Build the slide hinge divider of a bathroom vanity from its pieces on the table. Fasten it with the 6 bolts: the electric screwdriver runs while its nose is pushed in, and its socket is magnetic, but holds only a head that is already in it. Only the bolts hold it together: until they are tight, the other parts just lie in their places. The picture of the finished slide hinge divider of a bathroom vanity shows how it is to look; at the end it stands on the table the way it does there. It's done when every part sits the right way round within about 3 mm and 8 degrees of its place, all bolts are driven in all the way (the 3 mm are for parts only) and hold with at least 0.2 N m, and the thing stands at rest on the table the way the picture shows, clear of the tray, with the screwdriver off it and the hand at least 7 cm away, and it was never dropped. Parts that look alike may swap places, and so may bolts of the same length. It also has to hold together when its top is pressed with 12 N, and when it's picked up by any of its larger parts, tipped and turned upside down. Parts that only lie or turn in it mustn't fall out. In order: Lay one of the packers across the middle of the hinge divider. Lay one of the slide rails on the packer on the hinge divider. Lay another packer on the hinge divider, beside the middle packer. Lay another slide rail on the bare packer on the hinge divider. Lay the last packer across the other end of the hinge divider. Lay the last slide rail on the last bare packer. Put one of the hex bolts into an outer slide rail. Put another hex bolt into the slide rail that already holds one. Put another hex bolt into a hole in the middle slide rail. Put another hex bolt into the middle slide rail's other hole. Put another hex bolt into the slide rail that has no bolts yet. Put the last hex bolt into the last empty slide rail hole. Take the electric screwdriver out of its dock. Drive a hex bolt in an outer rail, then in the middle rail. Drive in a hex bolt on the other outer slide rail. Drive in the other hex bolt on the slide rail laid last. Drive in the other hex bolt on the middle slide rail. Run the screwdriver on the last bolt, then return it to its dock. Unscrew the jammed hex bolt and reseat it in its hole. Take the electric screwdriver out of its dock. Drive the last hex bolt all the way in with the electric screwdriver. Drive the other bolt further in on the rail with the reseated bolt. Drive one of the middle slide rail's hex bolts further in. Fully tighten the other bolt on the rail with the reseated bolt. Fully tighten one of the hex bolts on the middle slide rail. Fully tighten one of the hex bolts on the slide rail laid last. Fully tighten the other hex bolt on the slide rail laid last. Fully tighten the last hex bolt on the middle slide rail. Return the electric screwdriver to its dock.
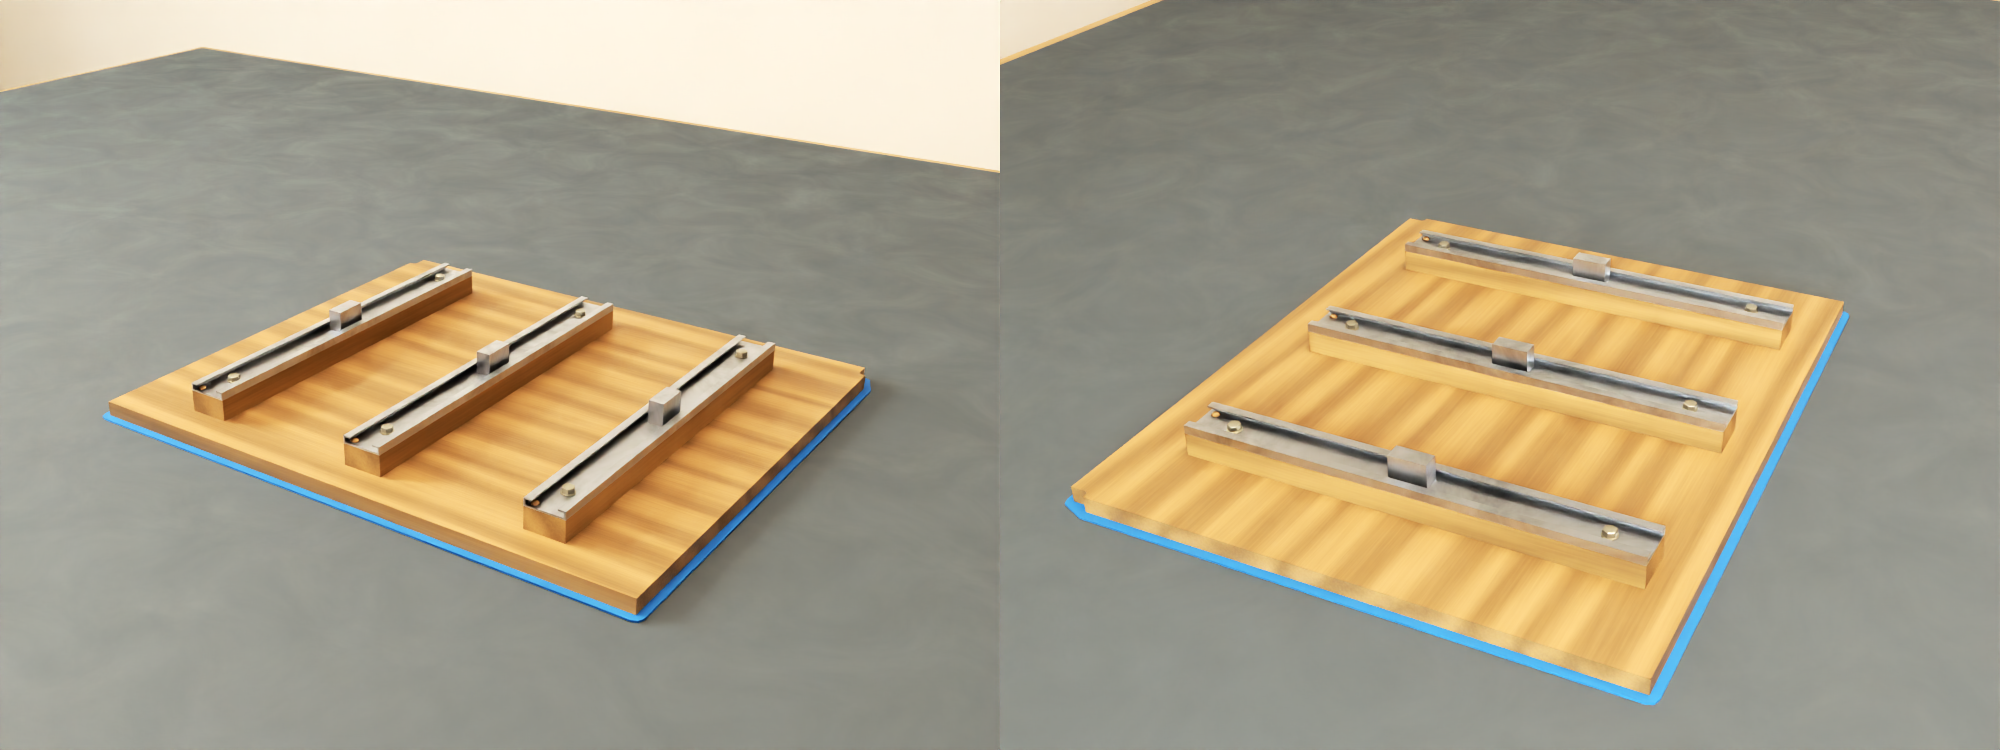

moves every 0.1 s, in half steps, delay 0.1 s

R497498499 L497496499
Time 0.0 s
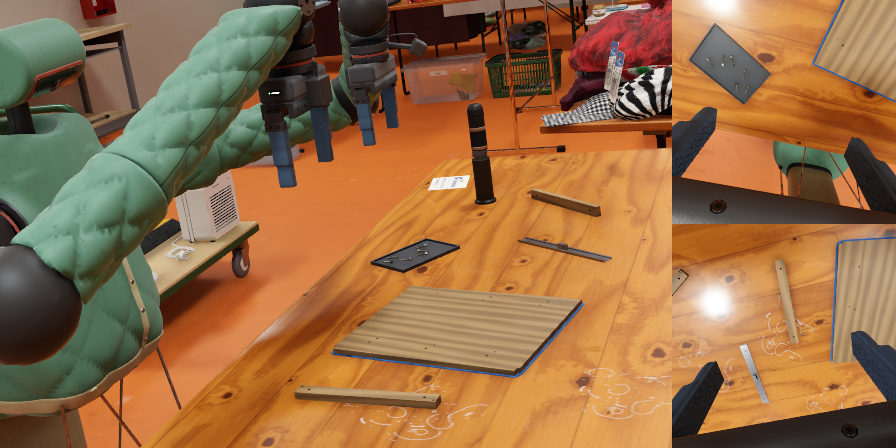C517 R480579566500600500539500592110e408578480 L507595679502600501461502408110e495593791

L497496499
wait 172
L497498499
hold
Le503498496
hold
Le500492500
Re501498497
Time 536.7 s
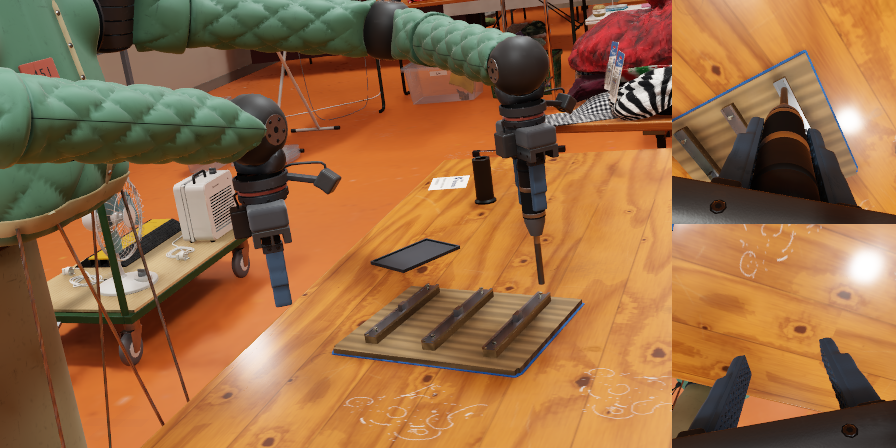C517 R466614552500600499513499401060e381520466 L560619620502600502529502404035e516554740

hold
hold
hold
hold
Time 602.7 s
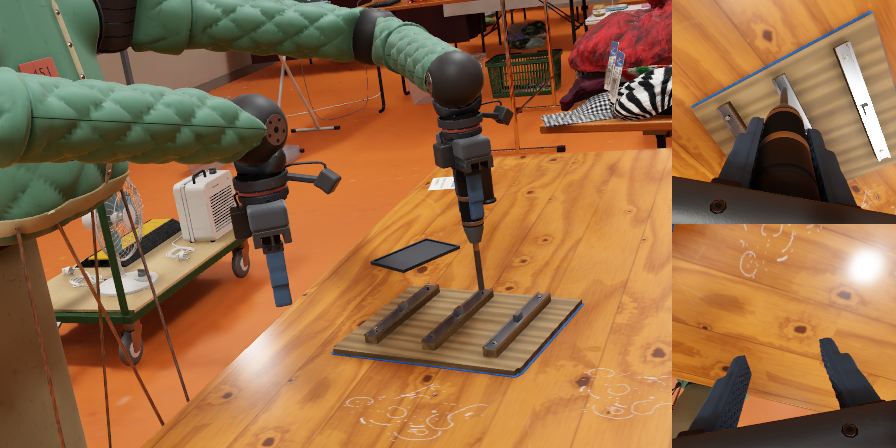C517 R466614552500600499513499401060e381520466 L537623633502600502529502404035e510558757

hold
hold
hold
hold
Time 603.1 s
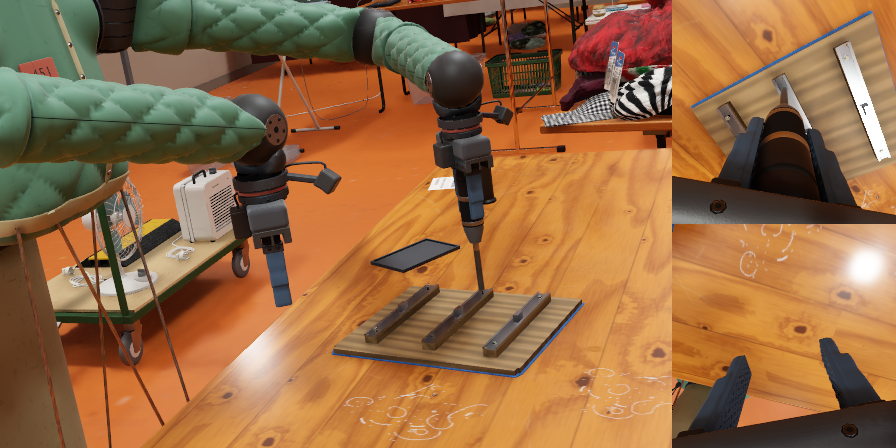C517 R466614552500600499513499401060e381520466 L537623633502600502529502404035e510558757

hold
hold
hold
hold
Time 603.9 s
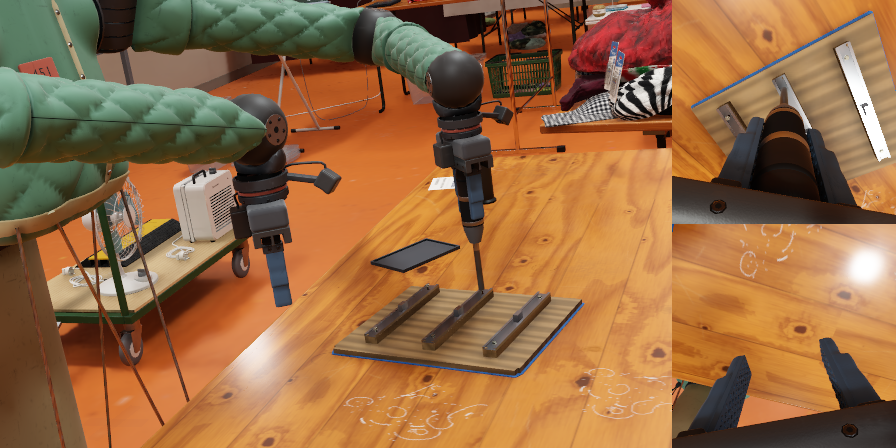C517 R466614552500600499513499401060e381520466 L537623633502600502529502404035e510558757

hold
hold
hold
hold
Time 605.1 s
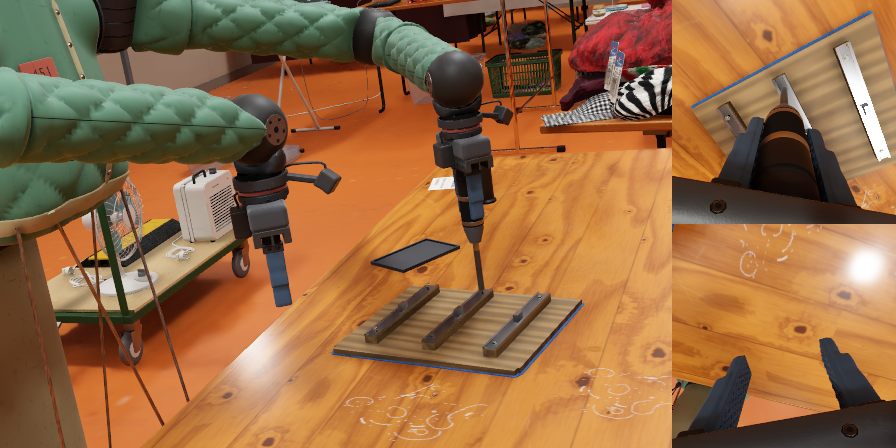C517 R466614552500600499513499401060e381520466 L537623633502600502529502404035e510558757

hold
hold
hold
hold
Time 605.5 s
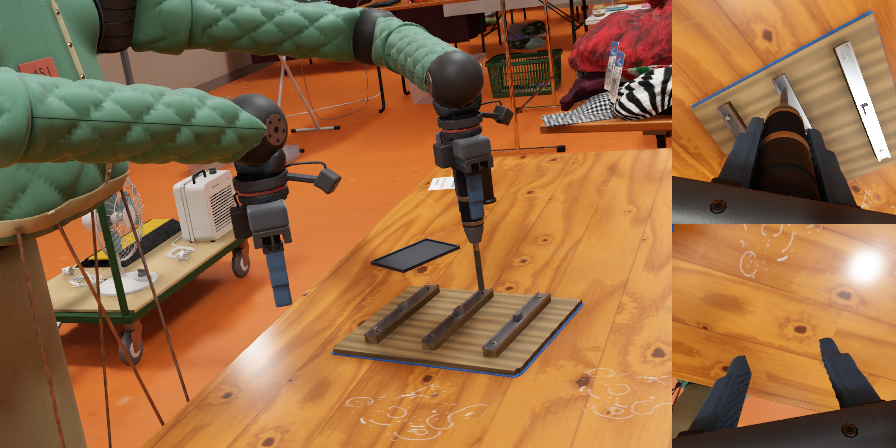C517 R466614552500600499513499401060e381520466 L537623633502600502529502404035e510558757

hold
hold
hold
hold
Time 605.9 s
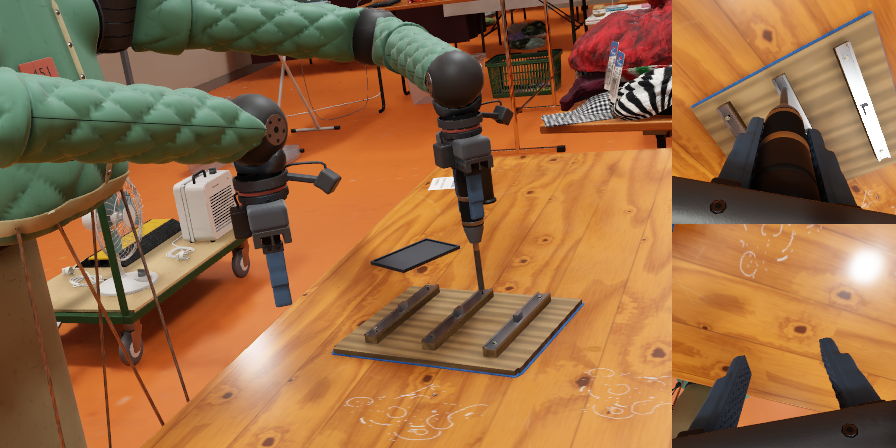C517 R466614552500600499513499401060e381520466 L537623633502600502529502404035e510558757

hold
hold
hold
hold
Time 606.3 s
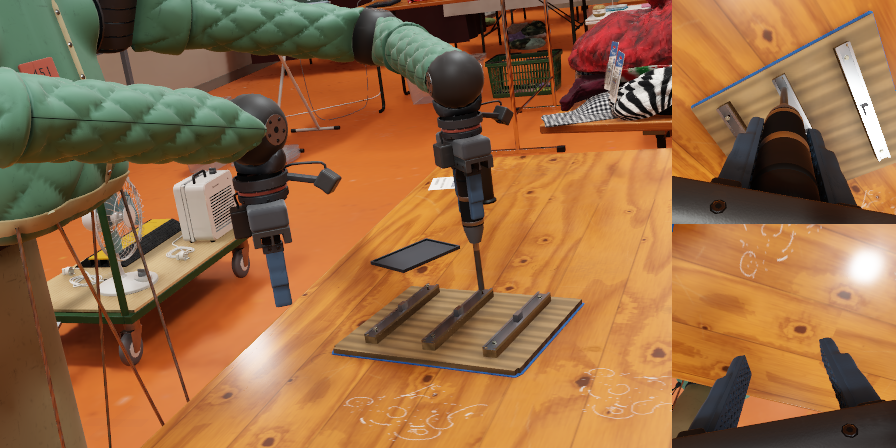C517 R466614552500600499513499401060e381520466 L537623633502600502529502404035e510558757

L498496501
L498498501
L498500501
L498500501
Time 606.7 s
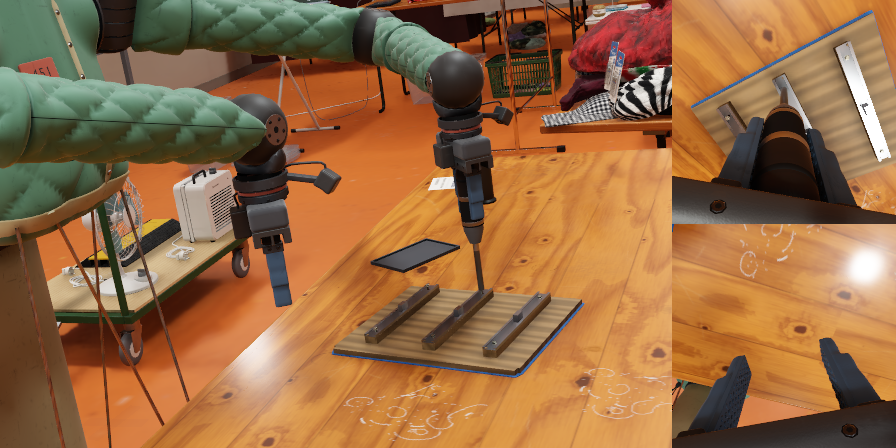C517 R466614552500600499513499401060e381520466 L537623633502600502529502404035e510558756

L498504501
hold
L498504501
L499504503
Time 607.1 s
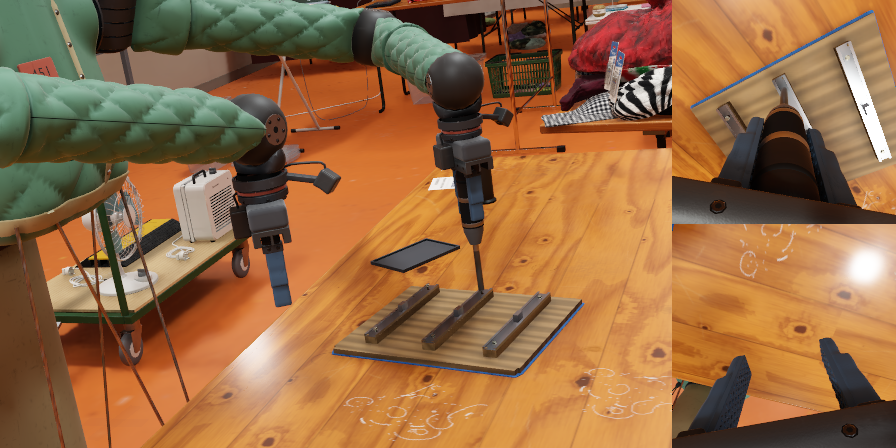C517 R466614552500600499513499401060e381520466 L537623633502600502529502404035e510559756

L497506504497500499500
hold
hold
hold
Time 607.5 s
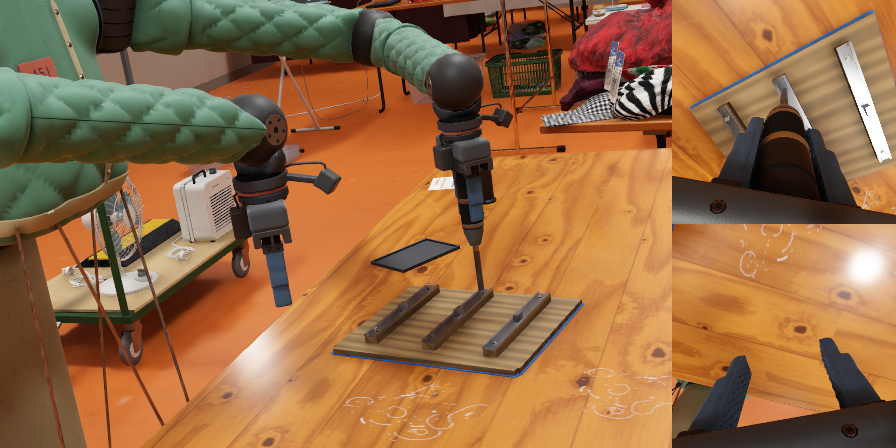C517 R466614552500600499513499401060e381520466 L537624633502600502529501404035e509559757

hold
hold
hold
L501504502
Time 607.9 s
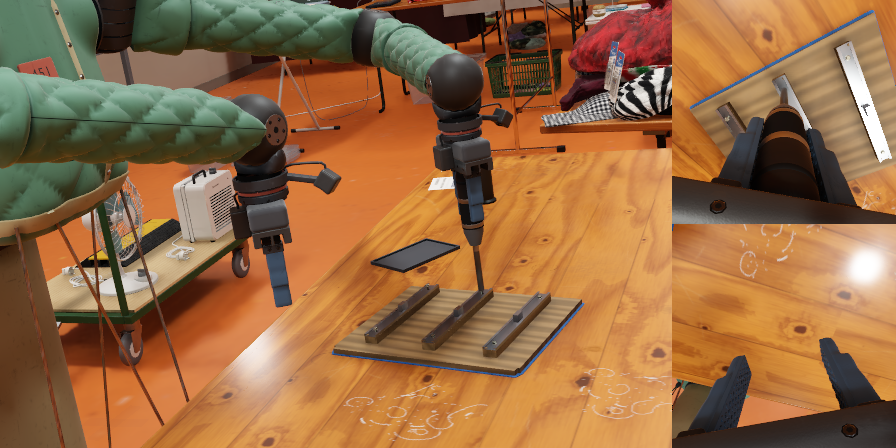C517 R466615552500600499513499401060e381520466 L537624633502600502529501404035e509559757

hold
hold
L498504501
hold
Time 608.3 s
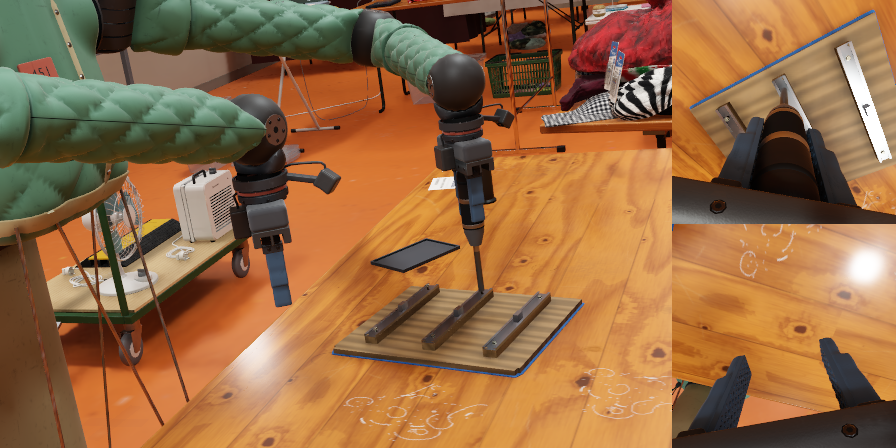C517 R466614552500600499513499401060e381520466 L537624633501600502529501404035e509559757

hold
hold
L498504501
hold
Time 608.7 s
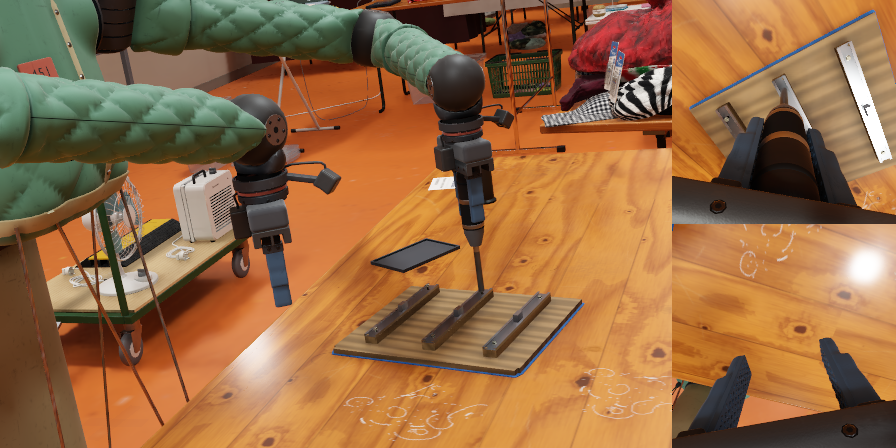C517 R466614552500600499513499401060e381520466 L537624633501600502529501404035e509559757

L498504501
hold
L498504501
hold
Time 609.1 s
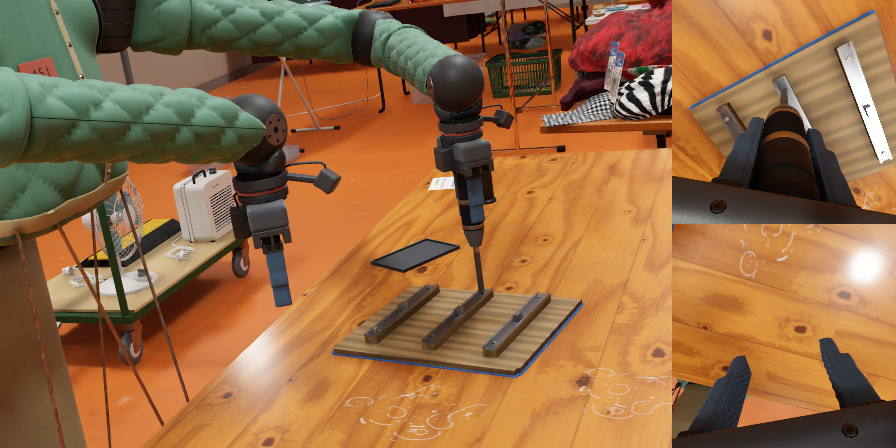C517 R466614552500600499513499401060e381520466 L537624633501600502529501404035e509559757

L500504500
hold
L498504501
L498504501
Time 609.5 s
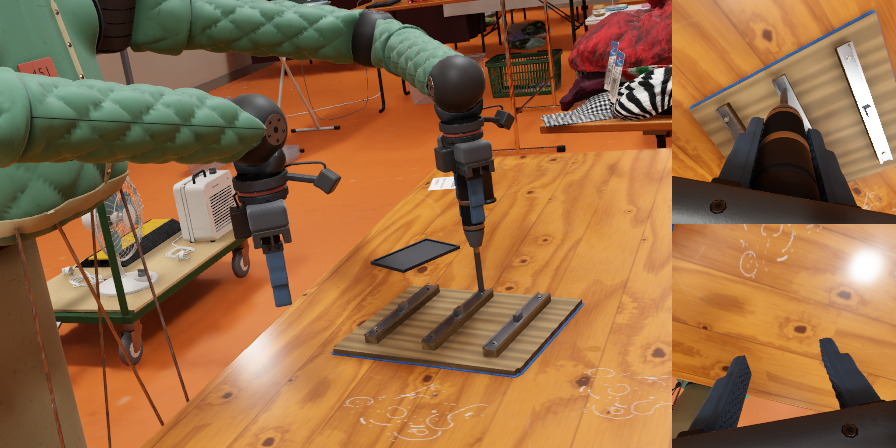C517 R466614552500600499513499401060e381520466 L537624633501600502529502404035e509559756

hold
L498504501
hold
L498506501
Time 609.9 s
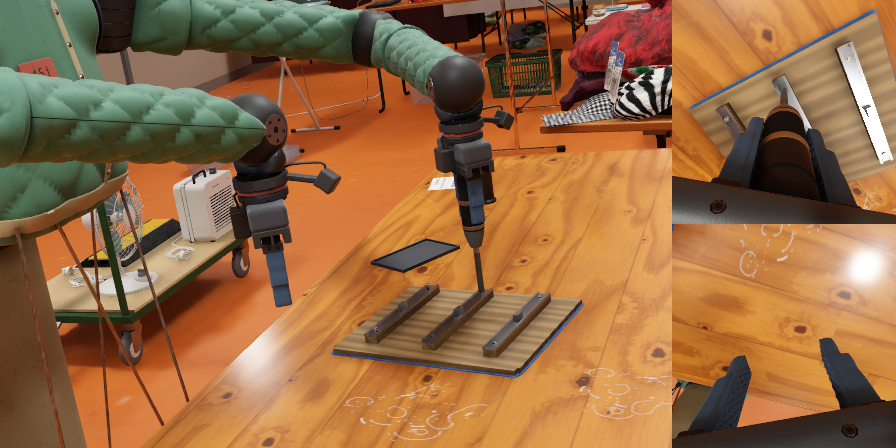C517 R466614552500600499513499401060e381520466 L537625633501600502529502404035e509559756

hold
hold
hold
hold
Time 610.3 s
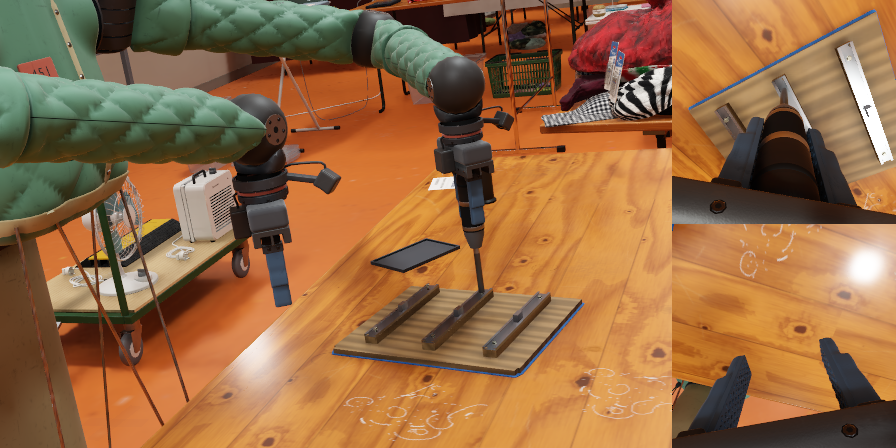C517 R466614552500600499513499401060e381520466 L537625633501600502529502404035e509559756

hold
hold
hold
hold
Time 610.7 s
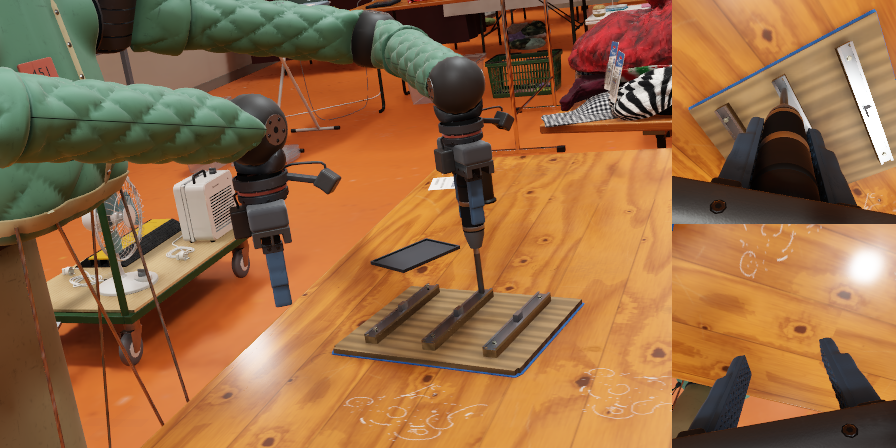C517 R466614552500600499513499401060e381520466 L537625633501600502529502404035e509559756

hold
L498498501
L498486501
L494470505e505488497
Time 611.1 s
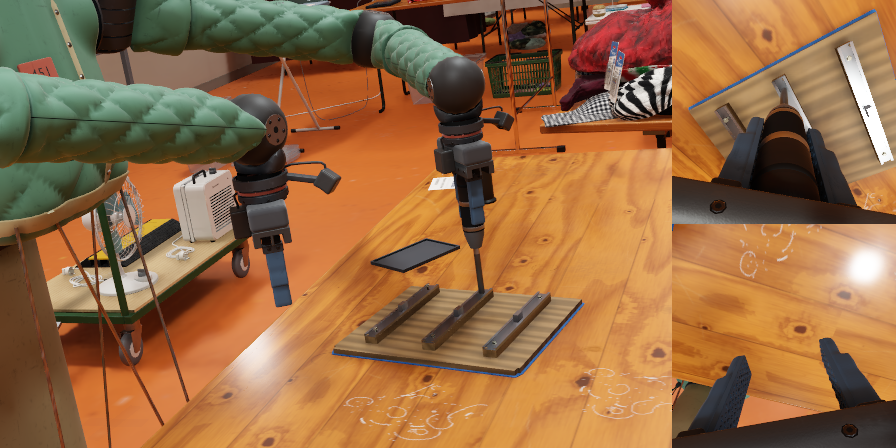C517 R466614552500600499513499401060e381520466 L537625633502600502529502404035e509559756

L482454514
L465450524
L445468542
L435486549
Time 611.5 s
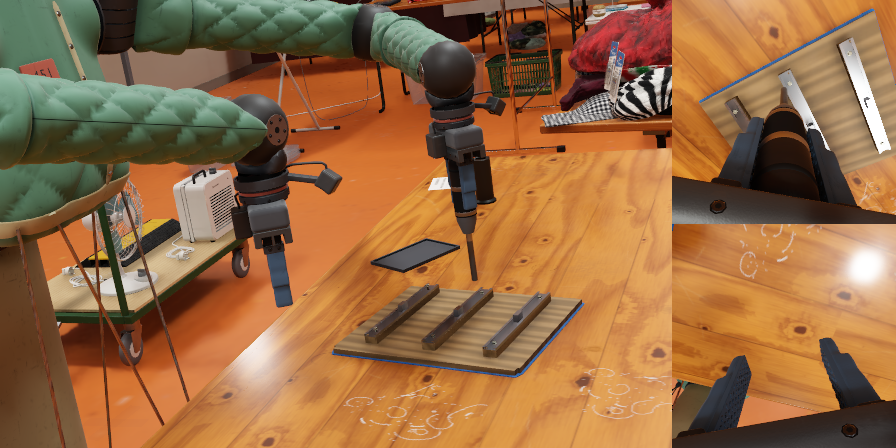C517 R466614552500600499513499401060e381520466 L533617636502600501529500404035e507555763

L440496546e482496536
L453500535
L467500524
L476500514
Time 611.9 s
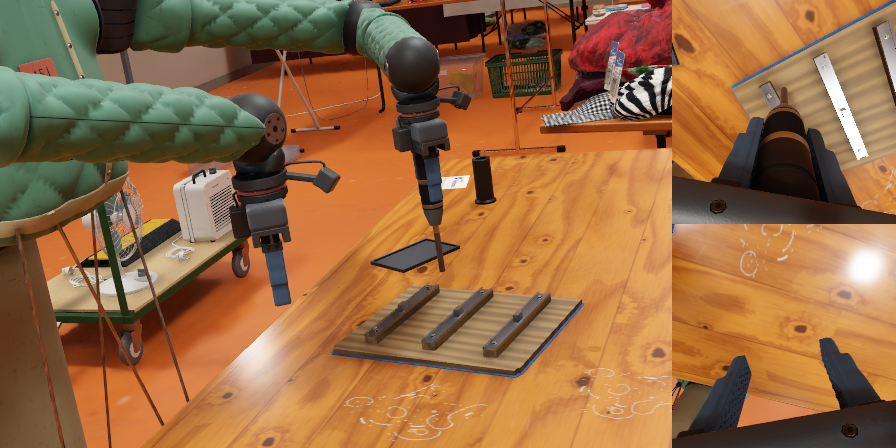C517 R466614552500600499513499401060e381520466 L521617645502600501529500404035e504555771

L484498508
L488502506
L494504505
L496504502
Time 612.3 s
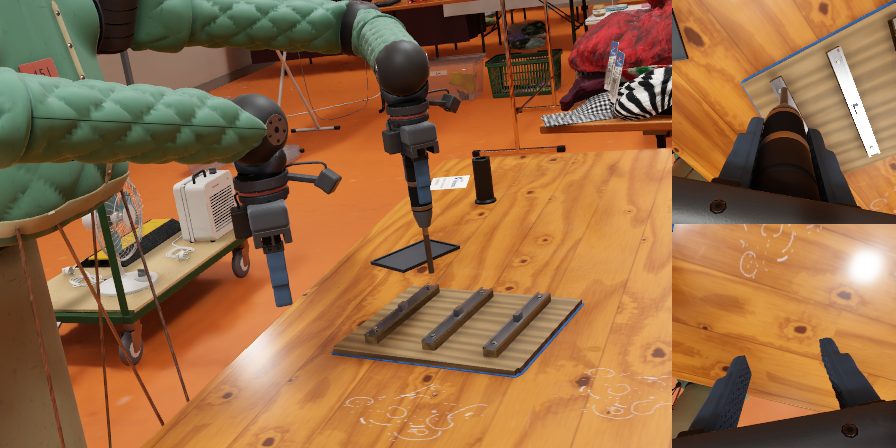C517 R466614552500600499513499401060e381520466 L518618647502600501529501404035e503555773

hold
L498498501
L498496501
hold
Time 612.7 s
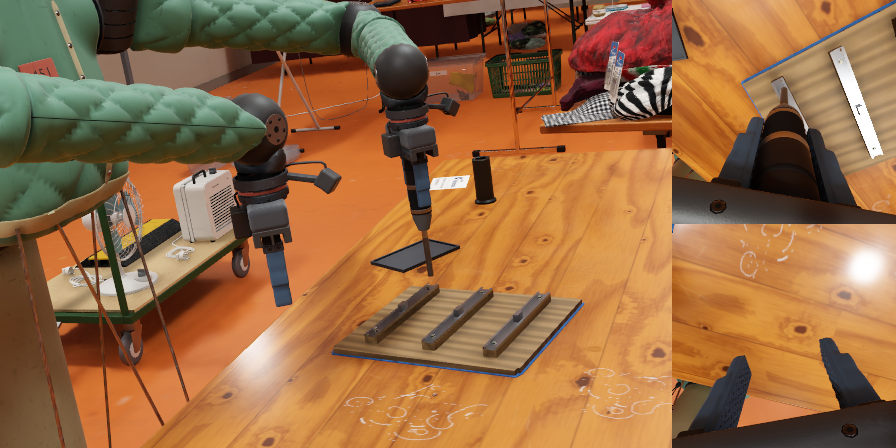C517 R466614552500600499513499401060e381520466 L518619647502600501529501404035e502555773

hold
hold
hold
hold
